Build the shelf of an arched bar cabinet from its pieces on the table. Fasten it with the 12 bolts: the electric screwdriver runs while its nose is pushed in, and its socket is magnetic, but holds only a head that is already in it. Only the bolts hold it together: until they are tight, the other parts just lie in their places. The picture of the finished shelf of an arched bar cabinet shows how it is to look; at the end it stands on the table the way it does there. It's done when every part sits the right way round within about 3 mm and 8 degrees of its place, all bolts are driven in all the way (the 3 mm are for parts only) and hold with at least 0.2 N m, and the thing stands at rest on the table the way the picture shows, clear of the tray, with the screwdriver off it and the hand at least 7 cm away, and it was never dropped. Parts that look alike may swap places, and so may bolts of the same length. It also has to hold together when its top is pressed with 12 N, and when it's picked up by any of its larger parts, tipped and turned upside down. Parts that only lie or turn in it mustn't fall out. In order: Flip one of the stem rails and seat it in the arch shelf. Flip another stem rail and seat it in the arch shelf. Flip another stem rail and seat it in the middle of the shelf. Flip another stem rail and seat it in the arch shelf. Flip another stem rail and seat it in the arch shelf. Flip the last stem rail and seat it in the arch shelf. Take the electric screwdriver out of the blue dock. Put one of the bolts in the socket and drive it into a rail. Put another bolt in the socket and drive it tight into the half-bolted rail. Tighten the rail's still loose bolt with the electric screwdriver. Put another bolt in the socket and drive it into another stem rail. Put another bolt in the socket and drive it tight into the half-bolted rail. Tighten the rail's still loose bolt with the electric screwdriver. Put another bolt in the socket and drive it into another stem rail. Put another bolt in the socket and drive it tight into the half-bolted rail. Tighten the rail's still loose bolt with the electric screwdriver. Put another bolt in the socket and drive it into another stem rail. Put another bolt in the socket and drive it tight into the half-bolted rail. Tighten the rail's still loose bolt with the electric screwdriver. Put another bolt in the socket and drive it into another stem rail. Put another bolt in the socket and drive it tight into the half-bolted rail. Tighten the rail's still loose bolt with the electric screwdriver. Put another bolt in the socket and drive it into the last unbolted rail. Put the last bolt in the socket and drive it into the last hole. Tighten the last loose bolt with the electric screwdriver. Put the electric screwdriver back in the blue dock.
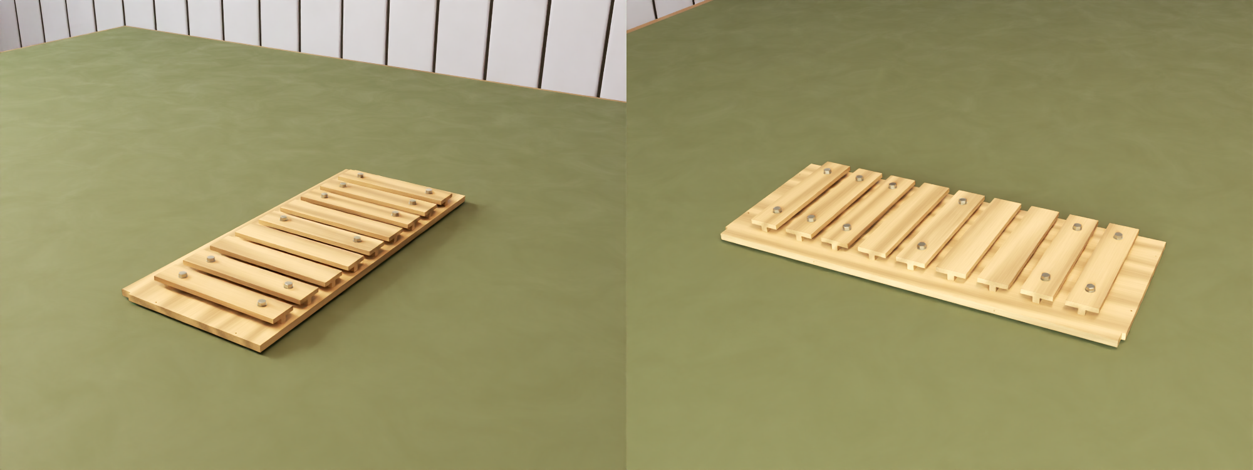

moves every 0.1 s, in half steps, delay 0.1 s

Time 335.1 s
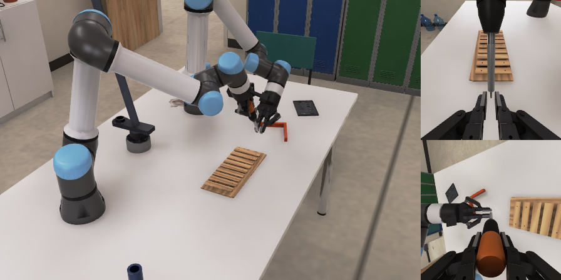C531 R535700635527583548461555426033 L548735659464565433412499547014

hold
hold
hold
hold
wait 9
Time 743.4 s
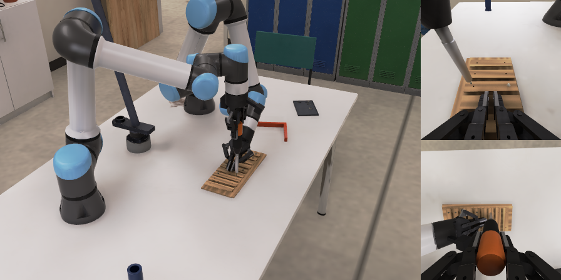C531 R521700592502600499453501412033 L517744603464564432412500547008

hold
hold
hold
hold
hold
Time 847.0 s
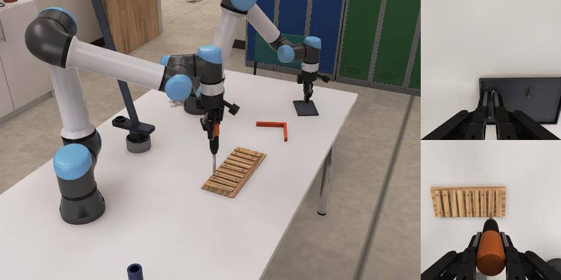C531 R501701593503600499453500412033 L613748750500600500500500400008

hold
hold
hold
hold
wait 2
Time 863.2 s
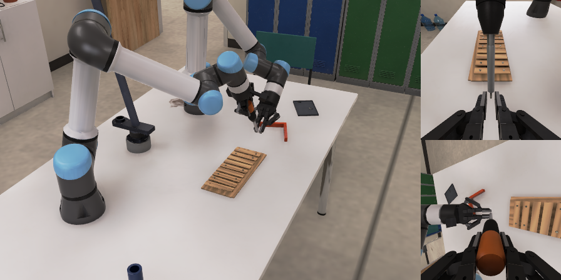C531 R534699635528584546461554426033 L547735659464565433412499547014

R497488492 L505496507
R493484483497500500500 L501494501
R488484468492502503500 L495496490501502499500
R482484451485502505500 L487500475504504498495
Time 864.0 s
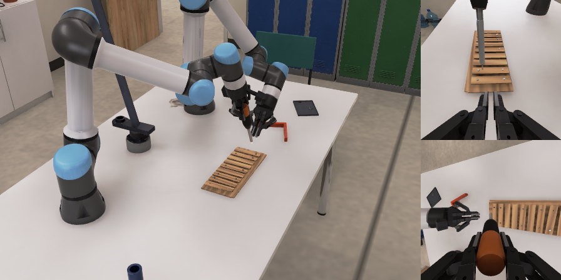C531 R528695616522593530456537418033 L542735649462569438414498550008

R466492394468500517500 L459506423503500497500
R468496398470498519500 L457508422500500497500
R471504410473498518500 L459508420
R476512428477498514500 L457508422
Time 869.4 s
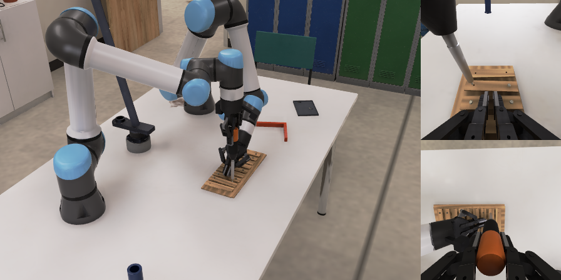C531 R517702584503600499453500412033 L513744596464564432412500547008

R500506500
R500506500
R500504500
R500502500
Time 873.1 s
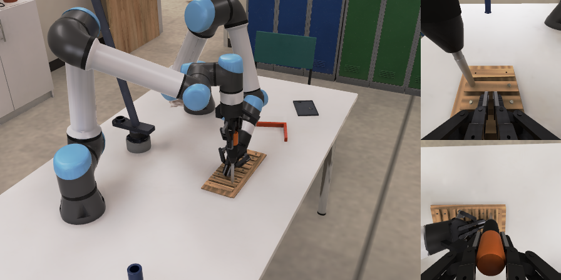C531 R517705585503600499453500412033 L513744596464564432412500547008

R499504501
R496502502
R496502499
R498502496
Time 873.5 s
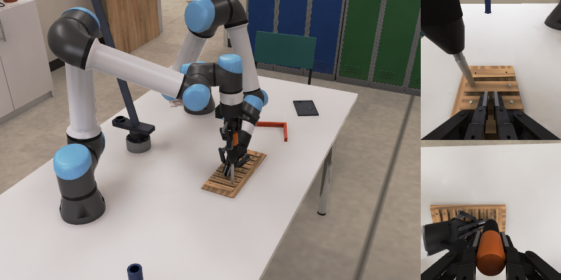C531 R517705585503600499453500412033 L513744596464564432412500547008

R503502497
R505502497499500501500
R506502500
R506502503
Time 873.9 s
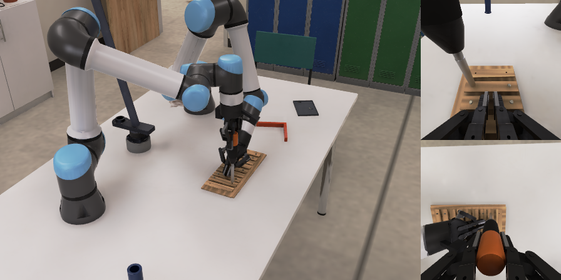C531 R517705584503600500453501412033 L513744596464564432412500547008

R503502505
R499502504
R497504503
R497504500
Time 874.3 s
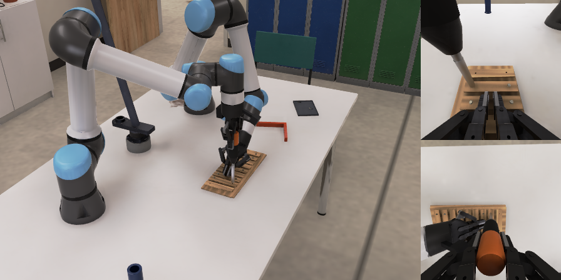C531 R517705585502600498453500412033 L513744596464564432412500547008

R496502499
R497502497
R498502496
R501502496
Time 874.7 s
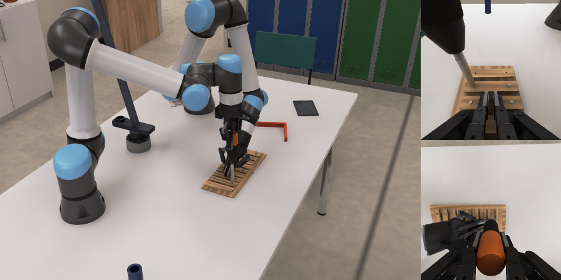C531 R517706585503600499453500412033 L513744596464564432412500547008

R503504497
R503504500
hold
R501504501
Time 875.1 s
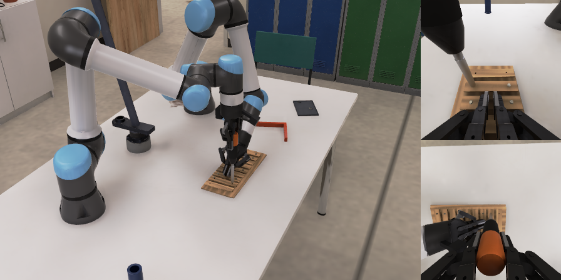C531 R517706585503600499453501412033 L513744596464564432412500547008

hold
R500506500
hold
R501508499
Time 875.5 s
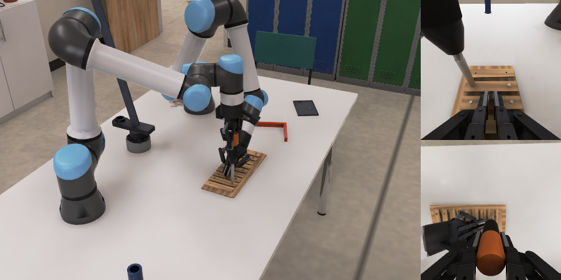C531 R517706585502600499453500412033 L513744596464564432412500547008

hold
hold
R500508500
hold
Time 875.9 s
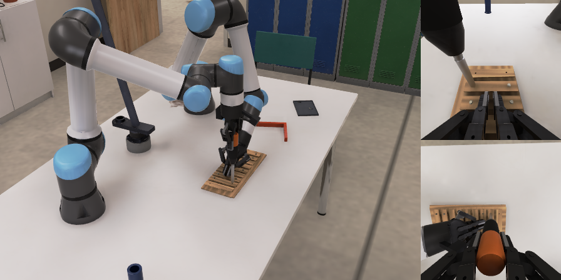C531 R517706585502600499453500412033 L513744596464564432412500547008

R500508500
R500508500
R500510500
R500510500
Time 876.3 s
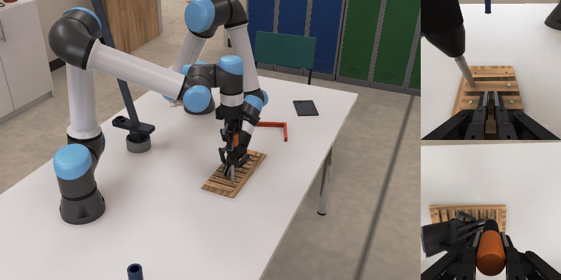C531 R517707585502600499453500412033 L513744596464564432412500547008

R500510500
R500510500
R500512500
hold
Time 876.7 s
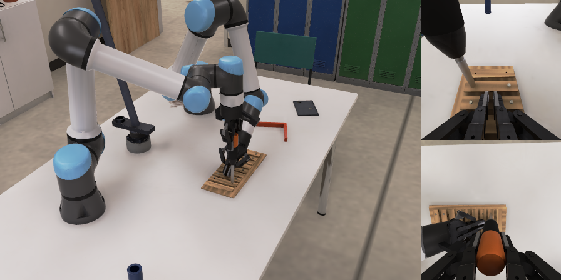C531 R517707585503600499453500412033 L513744596464564432412500547008

R500514500
hold
hold
hold
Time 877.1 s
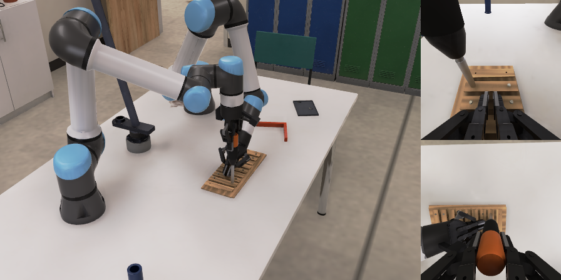C531 R517707585502600499453500412033 L513744596464564432412500547008

hold
hold
hold
hold
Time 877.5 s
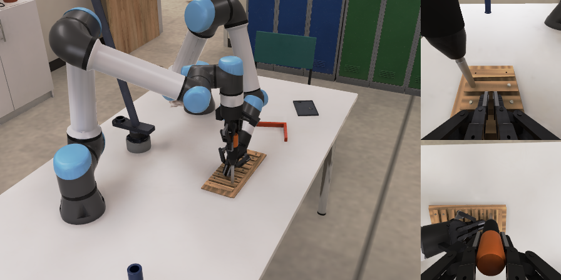C531 R517707585502600499453500412033 L513744596464564432412500547008

hold
hold
hold
hold
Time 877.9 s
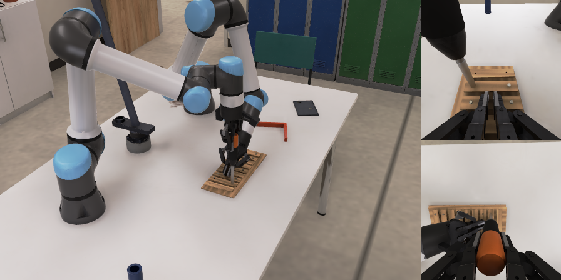C531 R517707585503600499453500412033 L513744596464564432412500547008

hold
hold
hold
hold
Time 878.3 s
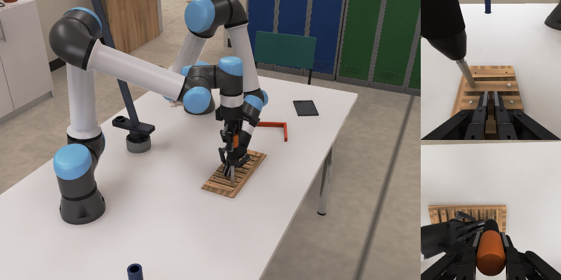C531 R517707585503600499453500412033 L513744596464564432412500547008

hold
hold
hold
hold
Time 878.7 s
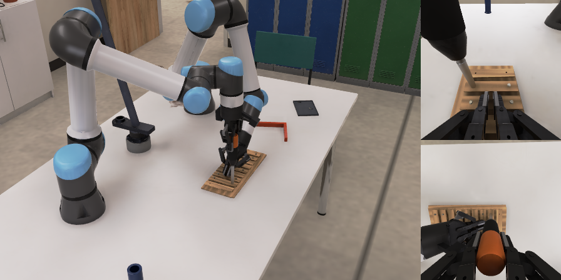C531 R517708585503600499453500412033 L513744596464564432412500547008

hold
hold
hold
hold
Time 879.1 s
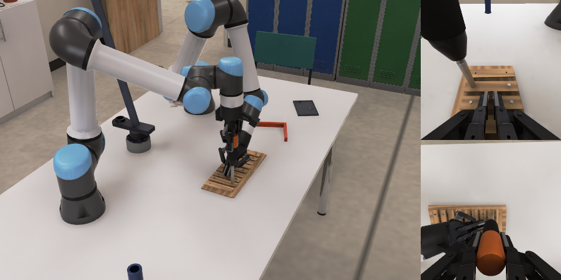C531 R517708585503600499453500412033 L513744596464564432412500547008

hold
hold
hold
hold
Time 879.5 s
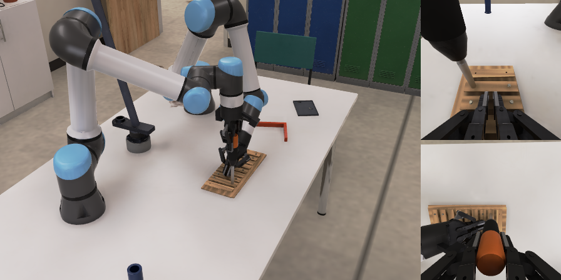C531 R517708585503600499454500411033 L513744596464564432412500547008

hold
hold
hold
hold
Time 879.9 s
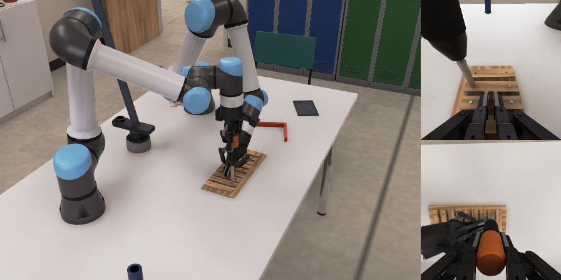C531 R517708585503600499453500412033 L513744596464564432412500547008

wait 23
R500504500
R500502500
R500496500
R500490500
R497482503
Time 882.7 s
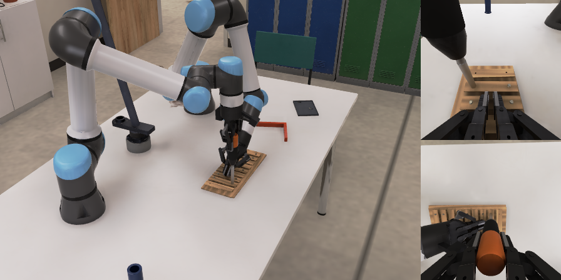C531 R517707585503600499453500412033 L513744596464564432412500547008

R493472505
R481472510
R468480514
R456488522
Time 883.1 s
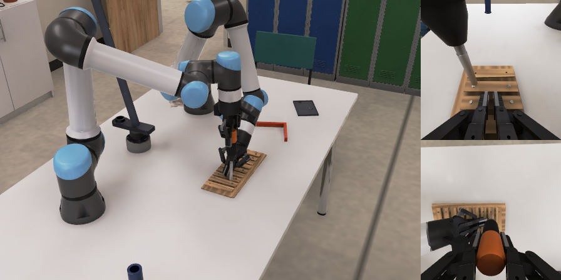C531 R515703586503600499453500412033 L513744596464564432412500547008

R449494527
R453500525
R461502519
R474502511
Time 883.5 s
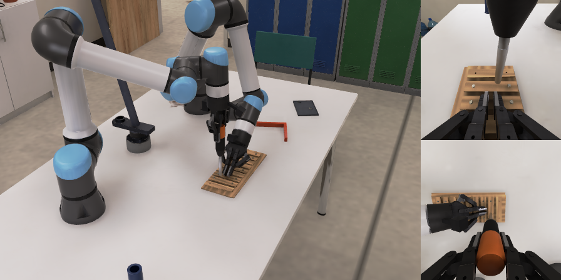C531 R505702591503600499453500412033 L513744596464564432412500547008

R486502506
R495500503
hold
hold
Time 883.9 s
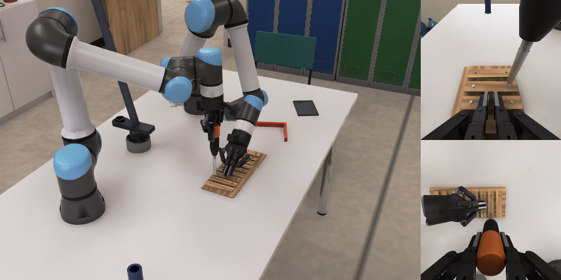C531 R501702593503600499453500412033 L513744596464564432412500547008

hold
R500500500
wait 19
R500502500
R499506501
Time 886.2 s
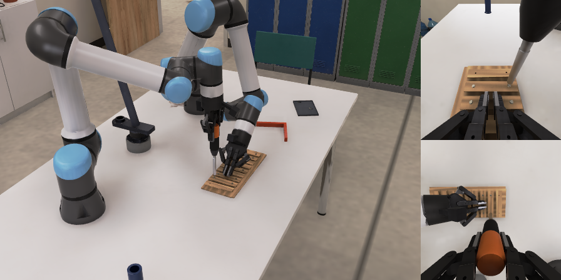C531 R501703593503600499453500412033 L513744596464564432412500547008

R499508501
R499508501
R499508501
R499506501
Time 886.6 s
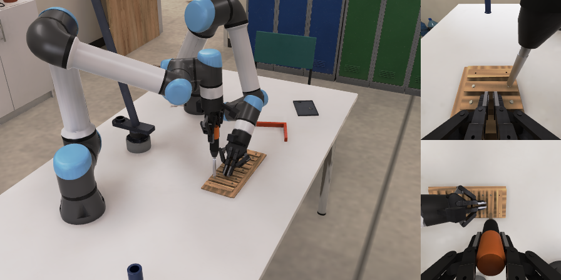C531 R501704593503600499453500412033 L513744596464564432412500547008

R500506500
R500506500
R501504501
R501508501
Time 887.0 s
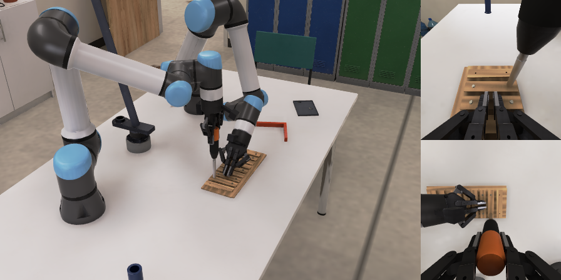C531 R501706593503600499453500412033 L513744596464564432412500547008

R500510500
R500510500
hold
R500508500
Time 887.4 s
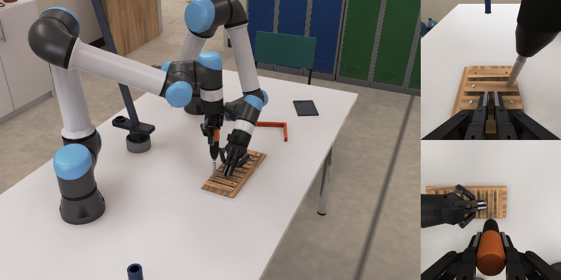C531 R501706593503600498453500412033 L513744596464564432412500547008

hold
R499508499
hold
R500508500
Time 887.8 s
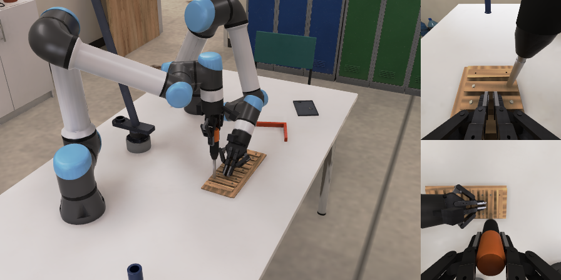C531 R501707593503600499453500412033 L513744596464564432412500547008

R500508500
R500508500
hold
R500510500
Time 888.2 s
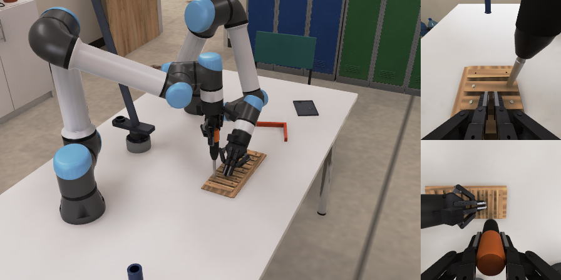C531 R501707593503600499453500412033 L513744596464564432412500547008

hold
hold
hold
hold
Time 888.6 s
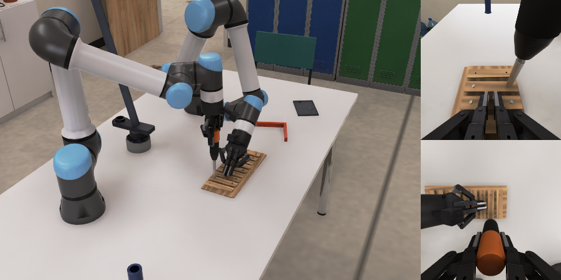C531 R501707593502600499453500412033 L513744596464564432412500547008

hold
hold
hold
hold
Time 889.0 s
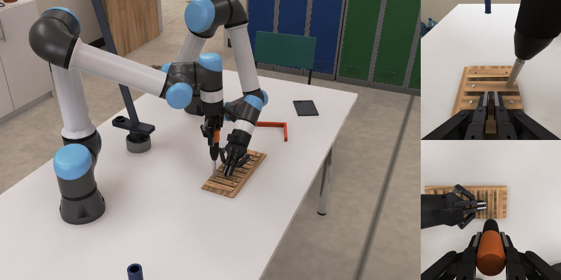C531 R501707593502600499453500412033 L513744596464564432412500547008

hold
hold
hold
hold
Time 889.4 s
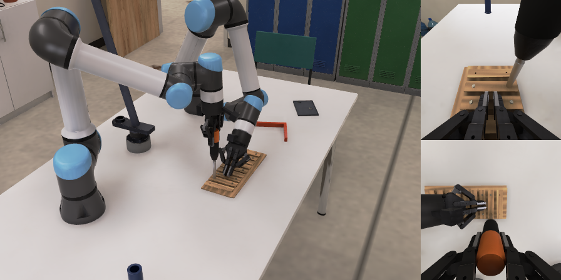C531 R501707593502600499453500412033 L513744596464564432412500547008

hold
hold
hold
hold
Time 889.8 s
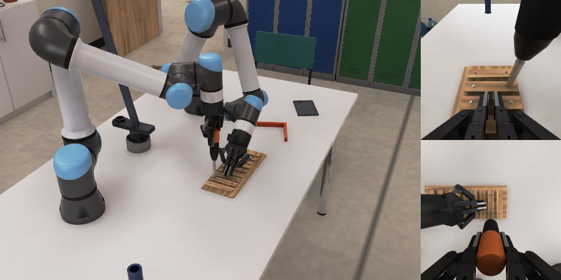C531 R501708593503600499453500412033 L513744596464564432412500547008

hold
hold
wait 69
R500504500
R500498500
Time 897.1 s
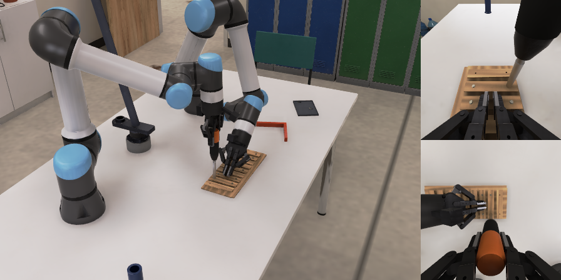C531 R501708593503600499453500412033 L513744596464564432412500547008

R500492500
R500486500
R501476501
R501472501
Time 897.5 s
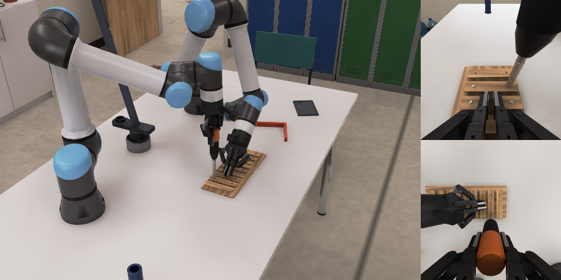C531 R501706593503600499453500412033 L513744596464564432412500547008

R500476500
R499480499 L500512500
L499508501
L502498507
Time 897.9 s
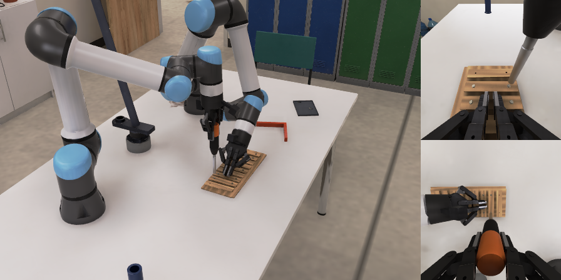C531 R501701593503600499453500412033 L513744596464564432412500547008

L507486517503500497500
L516474527503500494500
L528470544501500490500
L539474559501502484500
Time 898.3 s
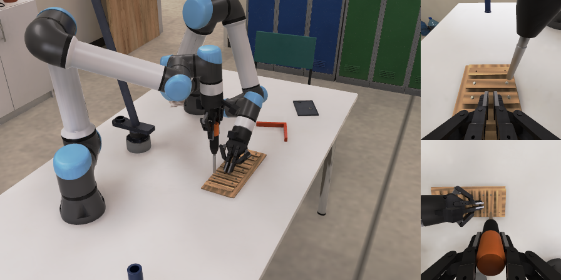C531 R501701593503600499453500412033 L515741600465565433412501547008

L549484571503502476500
L558492579504504471500
L563498583507504471500
L563502583510504471500
